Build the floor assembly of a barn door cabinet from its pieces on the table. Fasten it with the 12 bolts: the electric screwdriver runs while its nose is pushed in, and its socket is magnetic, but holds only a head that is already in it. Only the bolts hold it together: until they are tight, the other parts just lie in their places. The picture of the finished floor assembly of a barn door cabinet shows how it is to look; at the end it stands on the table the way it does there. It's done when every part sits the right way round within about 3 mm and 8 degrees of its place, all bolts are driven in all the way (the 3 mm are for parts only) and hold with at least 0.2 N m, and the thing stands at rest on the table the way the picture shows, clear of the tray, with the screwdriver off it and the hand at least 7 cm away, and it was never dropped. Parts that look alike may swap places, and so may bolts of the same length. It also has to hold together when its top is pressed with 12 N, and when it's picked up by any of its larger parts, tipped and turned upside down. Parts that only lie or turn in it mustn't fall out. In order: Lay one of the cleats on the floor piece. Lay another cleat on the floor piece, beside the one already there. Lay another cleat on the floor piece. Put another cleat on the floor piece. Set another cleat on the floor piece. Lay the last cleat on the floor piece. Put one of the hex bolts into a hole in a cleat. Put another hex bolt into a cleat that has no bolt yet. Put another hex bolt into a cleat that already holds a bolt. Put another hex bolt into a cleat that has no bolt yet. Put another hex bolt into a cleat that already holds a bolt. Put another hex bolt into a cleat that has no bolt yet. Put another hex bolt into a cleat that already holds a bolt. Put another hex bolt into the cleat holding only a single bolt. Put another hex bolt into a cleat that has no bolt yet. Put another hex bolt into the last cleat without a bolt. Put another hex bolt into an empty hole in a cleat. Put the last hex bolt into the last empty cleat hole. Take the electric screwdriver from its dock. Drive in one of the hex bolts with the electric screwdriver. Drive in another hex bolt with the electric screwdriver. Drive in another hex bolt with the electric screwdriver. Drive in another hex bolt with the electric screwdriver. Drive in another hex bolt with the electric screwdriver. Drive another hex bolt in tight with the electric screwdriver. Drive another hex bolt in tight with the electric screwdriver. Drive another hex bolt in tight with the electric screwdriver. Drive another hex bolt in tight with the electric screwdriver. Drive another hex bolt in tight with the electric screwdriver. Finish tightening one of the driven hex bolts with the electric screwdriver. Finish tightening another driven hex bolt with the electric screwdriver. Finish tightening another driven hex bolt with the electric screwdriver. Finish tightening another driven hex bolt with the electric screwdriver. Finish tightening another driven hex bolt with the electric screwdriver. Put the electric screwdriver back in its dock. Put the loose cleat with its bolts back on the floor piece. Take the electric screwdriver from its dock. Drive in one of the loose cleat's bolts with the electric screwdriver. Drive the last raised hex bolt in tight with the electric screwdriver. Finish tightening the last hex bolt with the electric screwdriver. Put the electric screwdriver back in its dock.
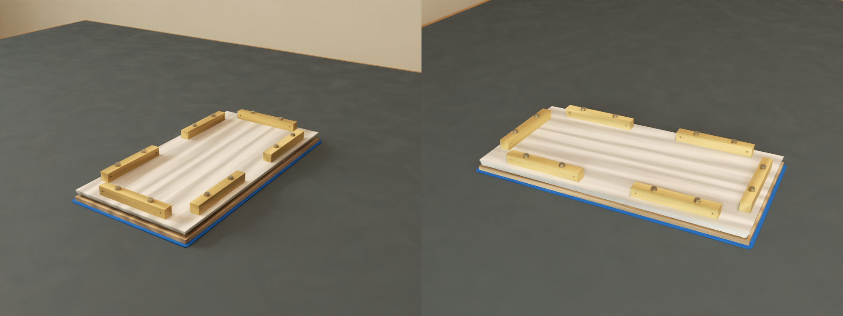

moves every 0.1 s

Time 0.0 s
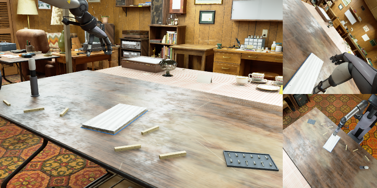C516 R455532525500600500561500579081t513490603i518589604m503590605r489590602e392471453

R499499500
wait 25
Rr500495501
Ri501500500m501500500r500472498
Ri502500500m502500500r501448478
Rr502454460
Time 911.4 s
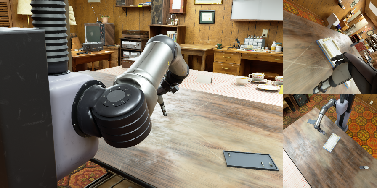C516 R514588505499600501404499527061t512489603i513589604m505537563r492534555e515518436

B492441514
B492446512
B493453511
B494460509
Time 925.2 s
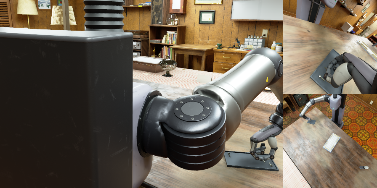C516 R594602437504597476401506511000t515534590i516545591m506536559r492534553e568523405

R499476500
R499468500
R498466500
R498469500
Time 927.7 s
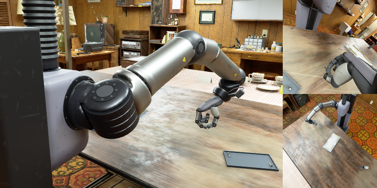C516 R554588468504597476401506511000t515534590i516545591m506536559r492534553e529515432

B514569500
B515572500
B515574500
B516575500
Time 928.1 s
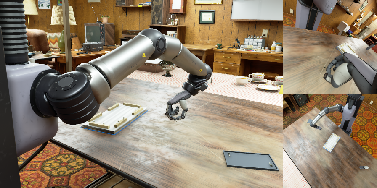C516 R532588484504597476401506511000t515534590i516545591m506536559r492534553e505515450

B516575500
B516576500
B515576500
B515575500
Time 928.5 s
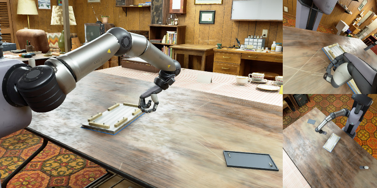C516 R504588506504597476401506511000t515534590i516545591m506536559r492534553e480515469

B516573500
B516572500
B515570500
B514567500
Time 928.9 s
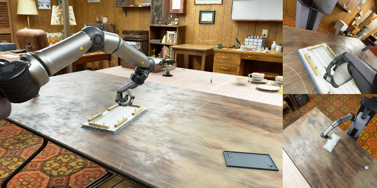C516 R480588524504597476401506511000t515534590i516545591m506536559r492534553e455515488

B513563500
B512560500
B511556500
B511551500
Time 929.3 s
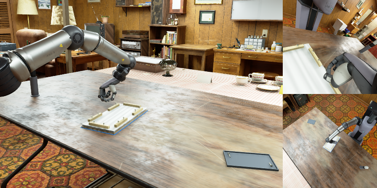C516 R460588539504597476401507511000t515534590i516545591m506536559r492534553e435515503

B510546500
B509541500
B507536500
B506530500
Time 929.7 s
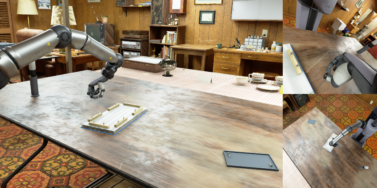C516 R447588550504597476401507511000t515534590i516545591m506536559r492534553e421515514

B505525500
B504518500
B503512500
hold
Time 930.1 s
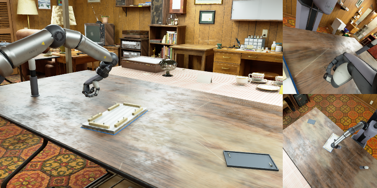C516 R441588554504597476401507511000t515534590i516545591m506536559r492534553e414515519

hold
hold
hold
hold
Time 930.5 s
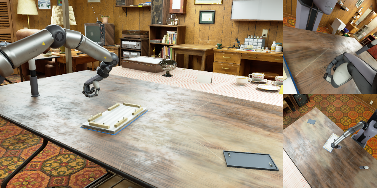C516 R441588554504597476401506511000t515534590i516545591m506536559r492534553e414515519

hold
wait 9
R499498500
R499496500
R500493500501503500500
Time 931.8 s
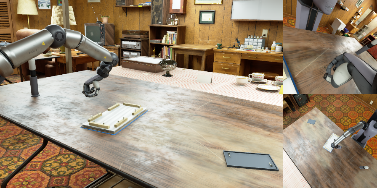C516 R441588554504597476401506511000t515534590i516545591m506536559r492534553e414515520

R501491500503506499500
R503490500506512499500
R505490500508517498500
R508490500509520498500
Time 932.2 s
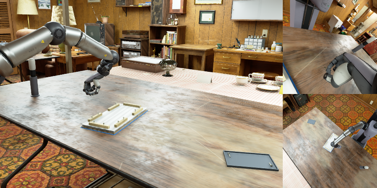C516 R442585554502598480402507521000t515534590i516545591m506536559r492534553e415511517

R510491500510522497500
R512492501510523496500
R515494501511523496500
R517496501510523495500
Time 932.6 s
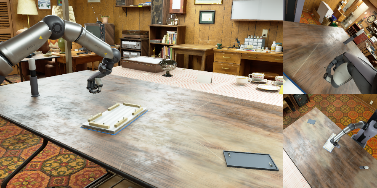C516 R446583555502599490411507545000t515534590i516545591m506536559r492534553e416505510

R518497501510523494500
R519497502509523494500e500487485
R520498502509523493500
R522498503508523492500
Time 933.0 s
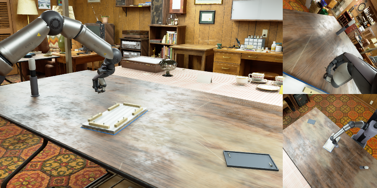C516 R452583556507600499425506566000t515534590i516545591m506536559r492534553e417502505

R524499502508524492500
R525499503507523491500
R526501503507523491500i500499499
R526502504506523491500
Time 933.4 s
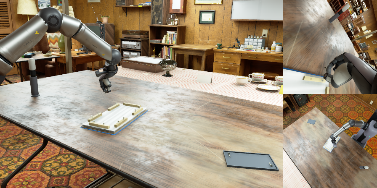C516 R460583557516599504444506583000t515534590i516545591m506536559r492534553e417499501

R526503504506523490500
R526503504505523490500
R525504504505523489500
R525504505504523489500
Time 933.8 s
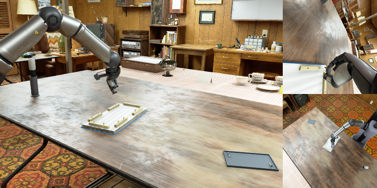C516 R468584558526597504464505593000t515534590i516545591m506536559r492534553e417499500

R525504505503524489500e498501506
R526505504502524489500
R525505505502524489500
R524506504501523488500
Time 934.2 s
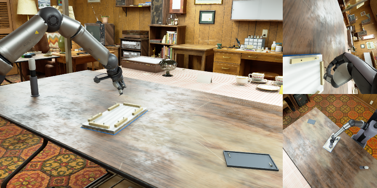C516 R478586559539592498493505600000t515534590i516545591m506536559r492534553e417499502

R523506504500523488500
R522506504500523488500
R521507505499523488500
R521508504498523489500
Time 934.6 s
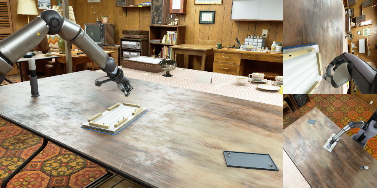C516 R486588560548587487519504598000t515534590i516545591m506536559r492534553e416502507

R520508504497523489500
R518508503496523489500
R515507503496523489500
R512506505496523489500
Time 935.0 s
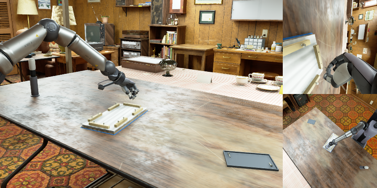C516 R492591559552580470543505590000t515534590i516545591m506536559r492534553e405512525

R508504508496522489500
R503504510495522490500
R500504509494521490500
R498504507495519491500
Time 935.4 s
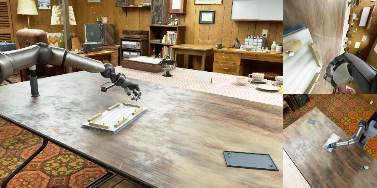C516 R495593561550573454564504577000t515534590i516545591m506536559r492534553e392537539

R498504505496515493500
R499502502497510495500
R499501500498506497500
hold
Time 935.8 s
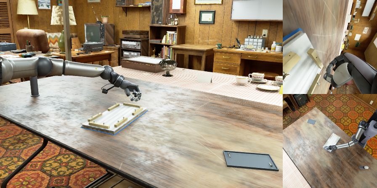C516 R495594562548568445573503568000t515534590i516545591m506536559r492534553e391549539

hold
hold
hold
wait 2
Rt499501500i500499500
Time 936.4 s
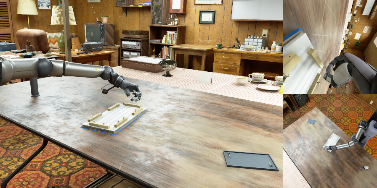C516 R495594562548568444574503567000t515534590i516545591m506536559r492534553e391549539

hold
hold
hold
hold
hold
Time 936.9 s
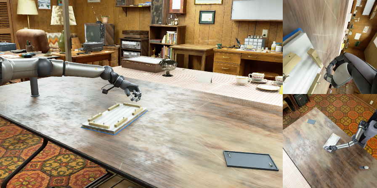C516 R495594562548568444575503567000t514534590i516545591m506536559r492534553e391549539

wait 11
Rt501501499
hold
hold
hold
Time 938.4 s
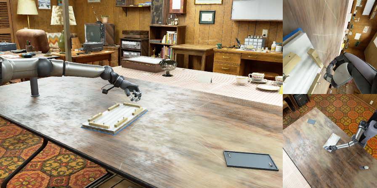C516 R495594562548568444574503567000t514534590i516545591m506536559r492534553e391549539

hold
hold
hold
hold
R499499500499500499500
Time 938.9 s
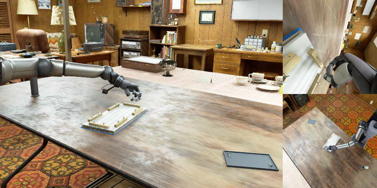C516 R495594562548568444574503567000t515534590i516545591m506536559r492534553e391549539

R499499501495500497500
R498500502490500494500
R498501502486500491500t500501500
R497502502484500489500
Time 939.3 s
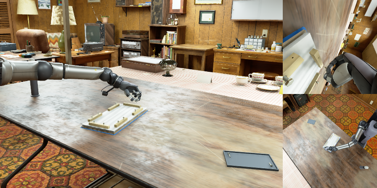C516 R495594562551558437575505566000t515534590i516545591m506536559r492534553e391553539

R497502502483500488500
R497502502484500487500
R497503502484500487500
R497503502486501488500
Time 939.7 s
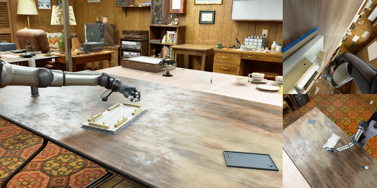C516 R495594562557542429576507565000t515534590i516545591m506536559r492534553e392560537

hold
R498500500495500495500
hold
hold
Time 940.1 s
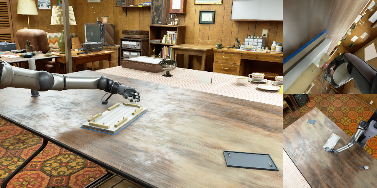C516 R494594562560531426576507564000t515534590i516545591m506536559r492534553e393564535

hold
hold
R499499500
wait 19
Ri500498499
hold
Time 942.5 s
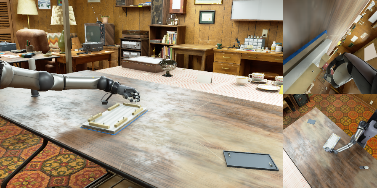C516 R494595562560531426576507564000t515534590i516544591m506536559r492534553e393564535

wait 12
R499500500
R500501500
R500502500
hold
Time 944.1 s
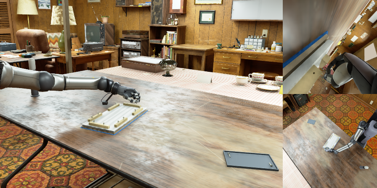C516 R495595563560531426576507564000t515534590i516544591m506536559r492534553e393564535

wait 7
R499498499
hold
R498499499
R498499499
hold
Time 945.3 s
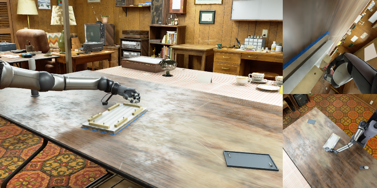C516 R495595562560531426576507564000t515534590i516544591m506536559r492534553e393564535

hold
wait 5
R499500500
R499501500
hold
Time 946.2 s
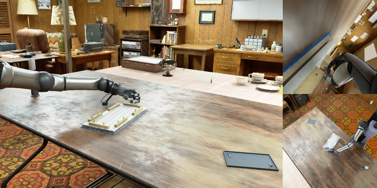C516 R495596562560531426576507564000t515534590i516544591m506536559r492534553e393564535

R499502499
R499502499
hold
R499501500i500499500
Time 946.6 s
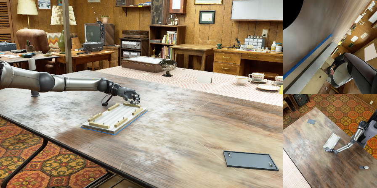C516 R495597562560531426576507564000t514534591i516544591m506536559r492534553e394565534

hold
hold
Rt500502499
hold
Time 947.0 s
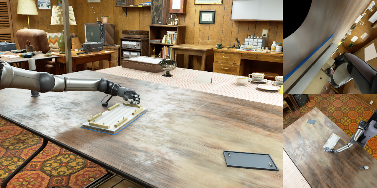C516 R495597562560531426576507564000t515534590i516543591m506536559r492534553e394565534

hold
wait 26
Rt500501500
Rt500499500
Rt500498500i500502500
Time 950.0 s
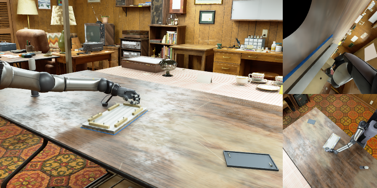C516 R495597562560531426576507564000t514534591i516543591m506536559r492534553e394565534

Rt500497500i500503500
Rt500496500i499505500
Rt500496500i499505500m500500501r500500501
Rm500500502r500500502
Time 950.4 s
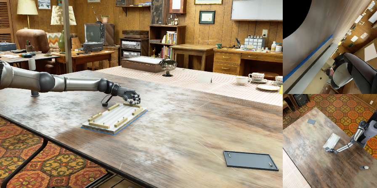C516 R495597562560531426576507564000t514530591i515549591m506536560r492534553e394565534

hold
Ri500501500m500500502r500500502
hold
hold
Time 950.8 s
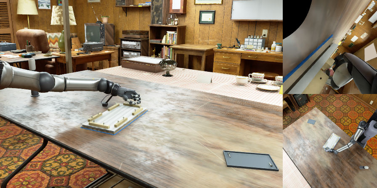C516 R495597562560531426576507564002t514529591i515550591m506536562r492534555e394565534

hold
hold
hold
hold
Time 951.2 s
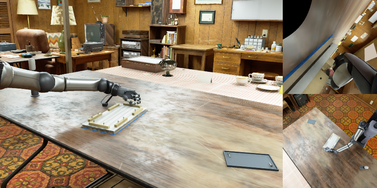C516 R495597562560531426576507564002t514528591i515550591m506536562r492534555e394565534

hold
hold
hold
hold
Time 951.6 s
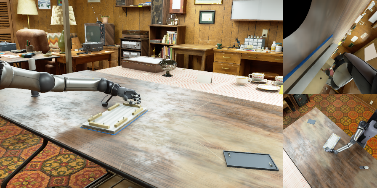C516 R495597562560531426576507564002t514528591i515550591m506536562r492534555e394565534

hold
hold
hold
hold
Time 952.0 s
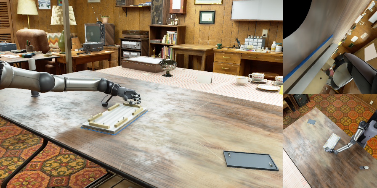C516 R495597562560531426576507564002t514528591i515550591m506536562r492534555e394565534

hold
hold
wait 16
R498497500501500501500
R497495501502500502500
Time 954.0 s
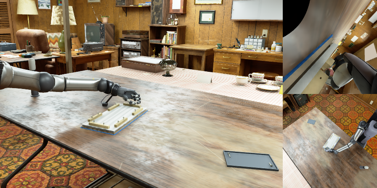C516 R495597562559532426576507564002t514528591i515550591m506536562r492534555e394565534

R496491503504500505500
R495487505507500509500e496484507
R495483505510500513500
R497481503513500516500
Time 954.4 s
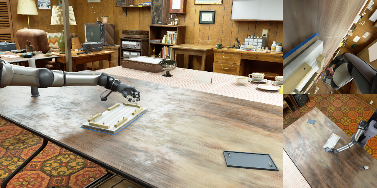C516 R494594564557541428576509565002t514528591i515550591m506536562r492534555e392560536

R497482502512500515500
R498486501510500512500
R498490501507500508500
hold
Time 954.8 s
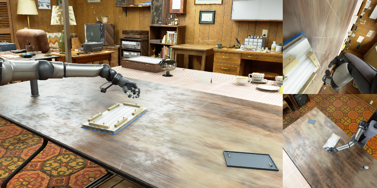C516 R493590565549557434574512566002t514528591i515550591m506536562r492534555e392552538

R499496500502500502500
hold
hold
hold
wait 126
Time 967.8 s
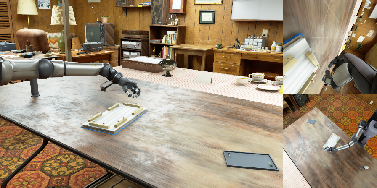C516 R493590565549558435574512566002t514528591i515550591m506536562r492534555e392551538

B499495500
B497487500
B495476500
B493465500
